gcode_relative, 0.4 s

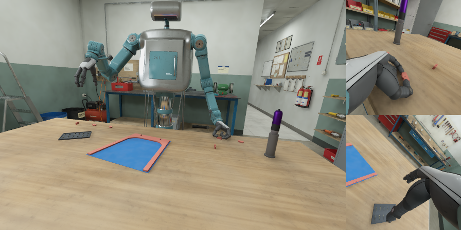R 482 -308 296, 0 0 -100, 100 0 0, 96, tips 15 -12 123, 21 106 124, 4 106 125. L 306 411 1, 74 -36 -57, -44 -90 -1, 14, tips 18 -27 107, 19 -66 108, 6 -45 63. Base. Camera 1230 280 353, -96 -17 -24, -18 98 4

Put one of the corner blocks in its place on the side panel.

T2 G91 G1 X-0.4 Y0.5 Z2.2 A0.9 B1.5 C0.4 S0.0
